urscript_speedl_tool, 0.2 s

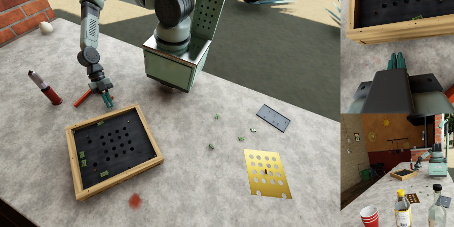R -250 614 435, 33 75 -58, -86 -1 -50, 6. Camera 644, 5 84 54, 100 -6 0

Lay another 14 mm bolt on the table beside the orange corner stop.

speedl(in_tool([-0.011, 0.000, 0.012, 0.00, 0.00, 0.00]), a=5)
rq_move(254)
